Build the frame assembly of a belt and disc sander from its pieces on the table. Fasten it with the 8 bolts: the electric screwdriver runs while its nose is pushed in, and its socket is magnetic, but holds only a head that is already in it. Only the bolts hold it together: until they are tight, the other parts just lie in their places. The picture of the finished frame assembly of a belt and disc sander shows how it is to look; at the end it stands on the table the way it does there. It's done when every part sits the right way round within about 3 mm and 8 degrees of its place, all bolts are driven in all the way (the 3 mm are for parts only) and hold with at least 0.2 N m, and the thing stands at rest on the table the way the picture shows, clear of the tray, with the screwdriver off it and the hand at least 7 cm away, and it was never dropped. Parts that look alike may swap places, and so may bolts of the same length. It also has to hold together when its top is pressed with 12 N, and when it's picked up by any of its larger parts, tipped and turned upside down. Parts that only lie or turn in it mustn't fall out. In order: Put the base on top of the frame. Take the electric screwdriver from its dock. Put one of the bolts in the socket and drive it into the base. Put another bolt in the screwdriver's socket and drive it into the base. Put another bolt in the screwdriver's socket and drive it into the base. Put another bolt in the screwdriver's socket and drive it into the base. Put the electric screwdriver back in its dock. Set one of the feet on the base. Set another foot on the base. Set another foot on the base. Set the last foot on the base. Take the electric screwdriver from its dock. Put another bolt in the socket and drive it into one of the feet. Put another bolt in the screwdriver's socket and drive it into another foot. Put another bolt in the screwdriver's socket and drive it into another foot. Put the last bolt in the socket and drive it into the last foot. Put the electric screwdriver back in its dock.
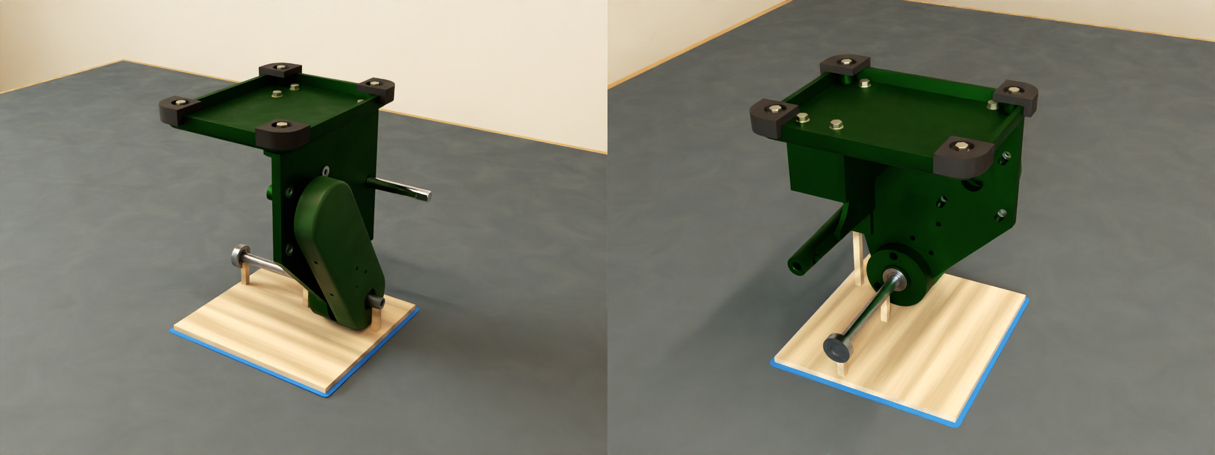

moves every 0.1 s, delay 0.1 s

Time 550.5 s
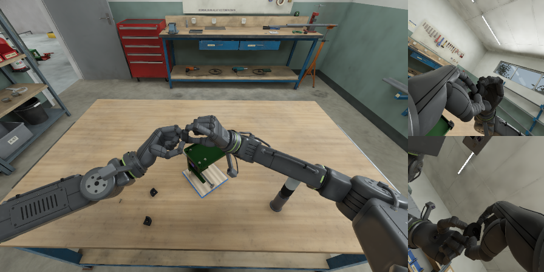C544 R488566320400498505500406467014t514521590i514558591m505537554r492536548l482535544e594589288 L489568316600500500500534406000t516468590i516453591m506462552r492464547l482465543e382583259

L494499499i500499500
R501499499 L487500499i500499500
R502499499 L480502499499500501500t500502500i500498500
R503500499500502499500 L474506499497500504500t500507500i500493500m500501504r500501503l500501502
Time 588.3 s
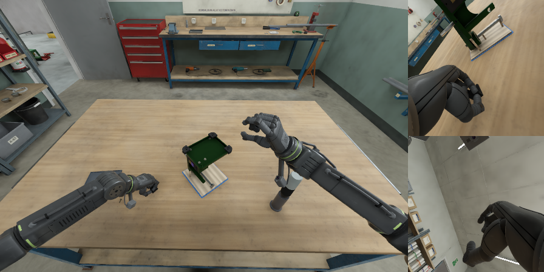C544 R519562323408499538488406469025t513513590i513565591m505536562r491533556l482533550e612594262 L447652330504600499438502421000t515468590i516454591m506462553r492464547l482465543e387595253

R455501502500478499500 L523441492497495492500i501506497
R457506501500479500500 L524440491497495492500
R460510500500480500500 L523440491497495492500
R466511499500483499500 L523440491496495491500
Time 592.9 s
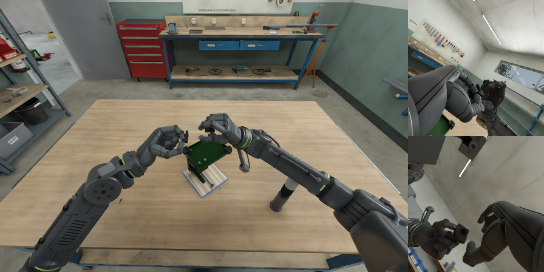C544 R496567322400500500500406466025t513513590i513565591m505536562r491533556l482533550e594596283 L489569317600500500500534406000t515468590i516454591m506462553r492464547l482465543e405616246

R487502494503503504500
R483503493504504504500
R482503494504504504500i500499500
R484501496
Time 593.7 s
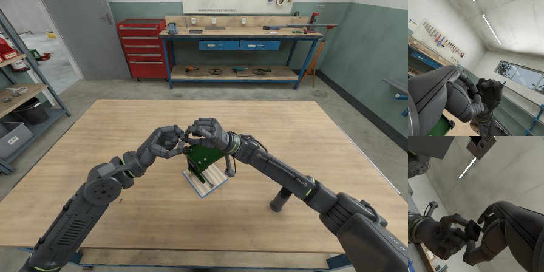C544 R488568321400494505504408461021t513516590i514563591m505536562r491533555l482533550e587601284 L489569317600500500500534406000t515468590i516454591m506462553r492464547l482465543e405616246

Ri500497499m500500497l501500498
Rm500500497r500500498l501500498
Rt500502500i500498500r500500498
Rt500503500i500497500m500500497r500500498l500500498
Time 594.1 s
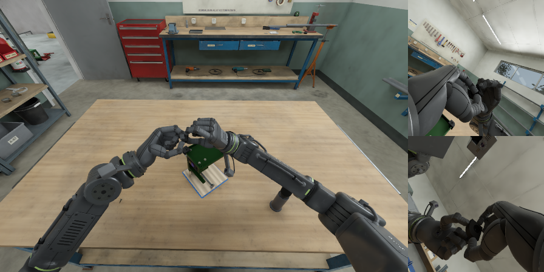C544 R488568321400494505503408461015t513520590i514559590m505537557r492533552l483533547e587601284 L489569317600500500500534406000t515468590i516454591m506462553r492464547l482465543e405616246

Rt501503500r500500498
Rt501503500i500497500r500501498l500501498
Rt501503500i501497500m500501498
Ri500496499r500501498
Rt500504499l500501499
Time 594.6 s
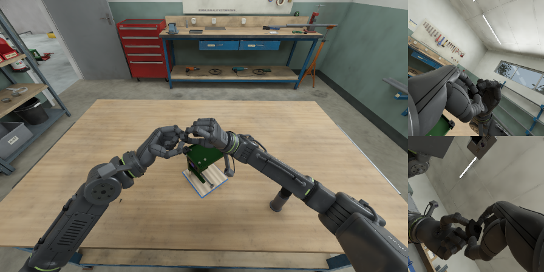C544 R488568321400494505503408461014t514521590i514558591m505537554r492534550l482534544e587601284 L489569317600500500500534406000t515468590i516454591m506462553r492464547l482465543e405616246

Rr500501499
Ri501496499
Rr500501499
hold
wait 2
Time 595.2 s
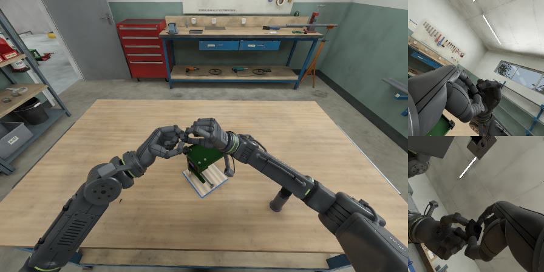C544 R488568321400494505503408461013t514521590i515557591m505538554r492535548l482535544e587601284 L489569317600500500500534406000t515468590i516454591m506462553r492464547l482465543e405616246

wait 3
Lt500495498
hold
Lt501497499i501504498
Lt500499500i500501500
L500499499t500501500i500499500
L497499499t500502500i500498500
L493499498t500500499i500500499
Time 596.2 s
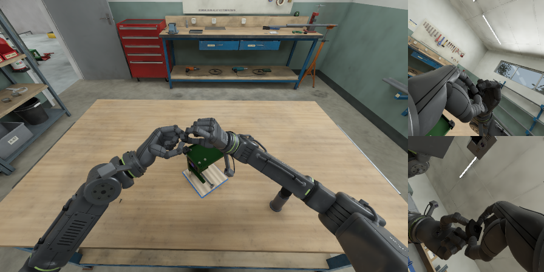C544 R488568321400494505503408461013t514521590i515557591m505538554r492535548l482535544e587601284 L489568317600500500500534406000t515469590i516453591m506462553r492464547l482465543e405615246

L485500498t500500499i500499500
R502500499 L476502498501500502500t500503500i499496500m500500501r500501501l500500501
R504501499498501499500 L467506499502499505500t500507501i499493501m500501505r500503503l501502502e467474484
R505503500495503499500 L460510500504499509500t500504501i499496501m500502506r500500504l500501504
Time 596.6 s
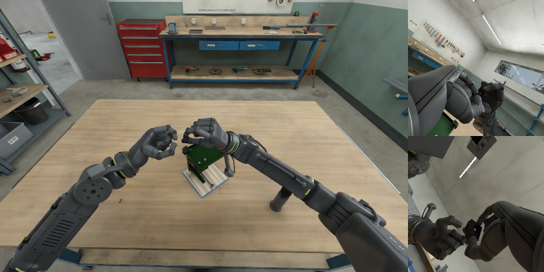C544 R488568321400494506503408462013t514521590i515557591m505538554r492535548l482535544e587601284 L481569316600502500499534406003t515471590i515449591m506463554r492465548l482466544e396609242

R507506500491505498500 L456514500506499513500t500504501i500496501m500501506r500501503l500501503
R508509501487506497500 L455517499508500517500i500499500m500500505r500499504
R508512502483508496500 L456520499509500520500i500499500l500500501
R508515504480509495500 L457522499510500522500t500500499r500500503l500500501
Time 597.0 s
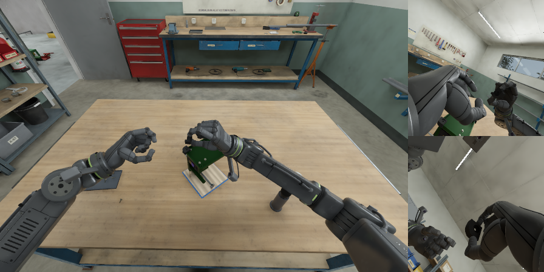C544 R490571322401499513498403475013t514521590i515557591m505538554r492535548l482535544e592602279 L466575317598520502493541409008t515475591i515446592m506464561r492466553l482467547e392605234

R507516505479511494500 L457523499510500523500t500499500l500500501
R506516505479511494500 L456524498510500523500i500501500m499500501r500500502l500500501
R506516504479511494500 L455525497510500523500l500500501
R506516504479511494500 L455526498509500523500r500500501l501500502
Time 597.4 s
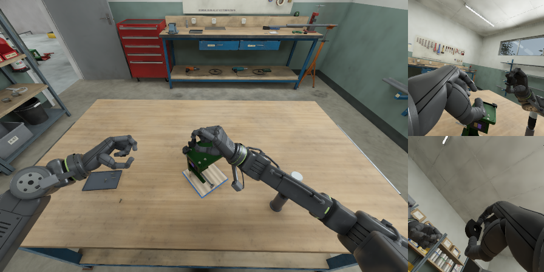C544 R492577324403511524489401500013t514521590i515557591m505538554r492535548l482535544e596604272 L451584317590544506482548414007t515474591i515447592m505464562r492466555l482467548e390603228

R506515503479511493500 L456529499509500523500
R505515503481510491500 L457532499509500524500
R504515503483509488500 L457535498510500524500
R503514503485508486500 L457538498510500524500
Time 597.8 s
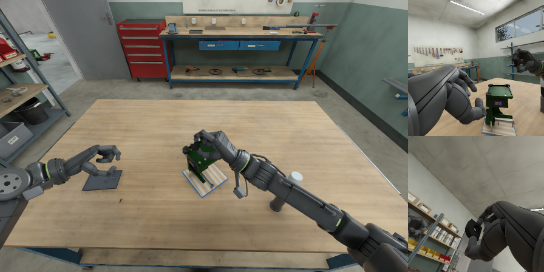C544 R494583326409526531481405524013t514521590i515557591m505538554r492535548l482535544e599606267 L436594317575565512469551419006t515474591i515447592m505464562r492466555l482467549e390602224

R504513503486507483500 L458541497509500523500
R504512502487507481500 L459542497509499523500
R504513502488506480500 L459542498509499523500e502499489
R503514502488506479500 L459541498509499524500
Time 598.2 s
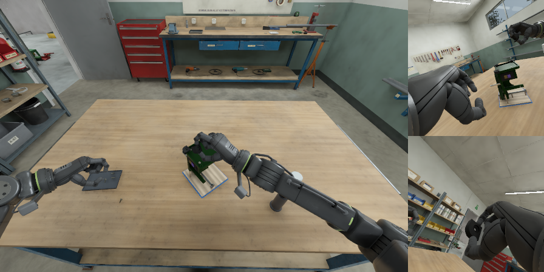C544 R495588327419549532465416541013t514521590i515557591m505538554r492535548l482535544e603600270 L421608317556580521457550425006t515474591i515447592m505464562r492466555l482467550e391603219

R502514503488506479500 L459540498509500523500
R502514503488506479500 L462538497508500521500
R502514503488506479500 L467532498507499518500
R502514502488506479500 L474525498506499515500
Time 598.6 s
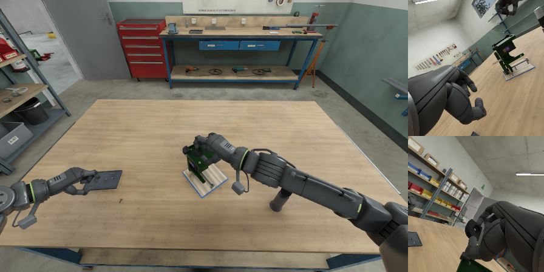C544 R496594328434569529451431553013t514521590i515557591m505538554r492535548l482535544e605593275 L409620317537588529446546429006t515474591i515447592m505464562r492466555l482467550e392603217

R501514502488506478500 L484514498
R501514503488506478500
R501514503488506478500t501504499
R501514503488506479500 L501500499500500501500
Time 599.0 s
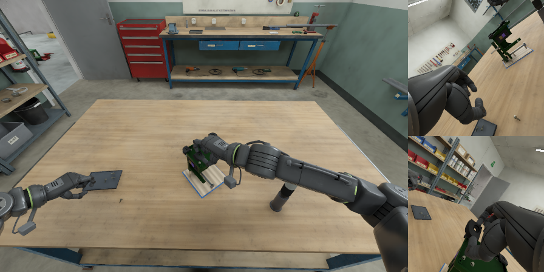C544 R497599329455586522441453565013t514521590i515557591m505538554r492535548l482535544e603587283 L403625316528590533442543430006t515474591i515447592m505464562r492466555l482467550e393604216

R501514503488505479500
R501514503488505480500
R501514503488505480500
R501515503489505481500e476485523
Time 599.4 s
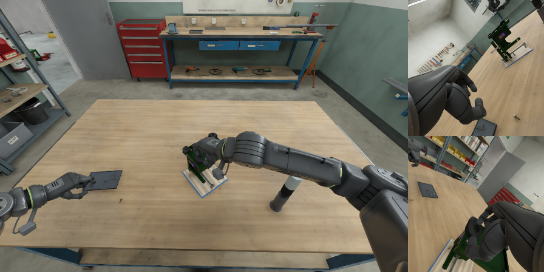C544 R498605330478597511437477574013t514522590i515557591m505538554r492535548l482535544e596582291 L403626316527591533442543430006t515474591i515447592m505464562r492466555l482467550e393604216

R501517503491505483500e479482520
R501519503493504486500e484483516
R501518501495503491500
R502516500 L501499499
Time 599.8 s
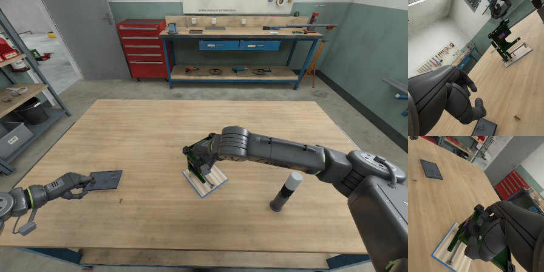C544 R499612331498600500439499579013t514522590i515557591m505538554r492535548l482535544e589576298 L403626316527591533442543430006t515474591i515447592m505464562r492466555l482467550e393604216

R502510499499501498500
R502505499500500499500
Rt500504499
hold
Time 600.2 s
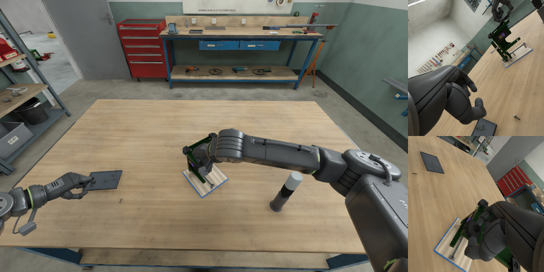C544 R499615331500600499439501580013t514522590i515557591m505538554r492535548l482535544e588577298 L403626316527591533442543430006t515474591i515447592m505464562r492466555l482467550e393604216

hold
hold
hold
R501499499
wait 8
R501501499
R501503500499501502500
